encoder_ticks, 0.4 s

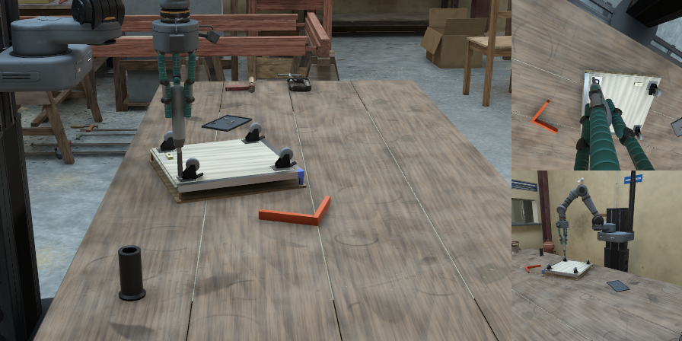R joints 7 41 21 117 -13 49 52, 424 -253 213, -1 1 -100, -92 39 2, 33. Torso joints 787. Base. Camera 585 -1926 649, 1 94 -33, 100 -1 -1
2132,2513,2288,3384,1896,2607,2639,33,787,0,0,2048

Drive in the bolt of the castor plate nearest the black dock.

2123,2522,2292,3387,1899,2599,2680,19,787,0,0,2048
